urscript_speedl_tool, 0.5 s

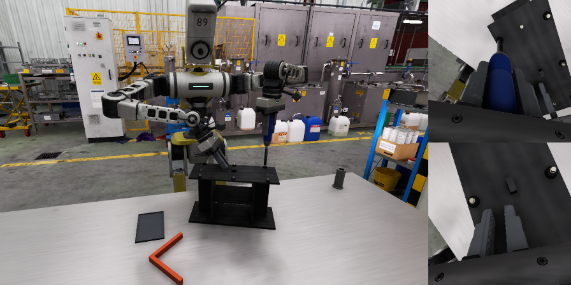R 44 365 772, 57 81 -16, -26 0 -97, 14. L 197 233 780, -1 100 1, -74 1 -67, 29. Base. Camera 570, 0 34 94, 100 -1 0

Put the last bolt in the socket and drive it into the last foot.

speedl(in_tool([0.000, 0.000, 0.000, 0.00, 0.00, 0.00]), a=5) # right
rq_move(222) # right
speedl(in_tool([0.001, -0.001, 0.004, 0.00, 0.00, 0.00]), a=5) # left
rq_move(254) # left
set_base([0.000, 0.000, 0.000])
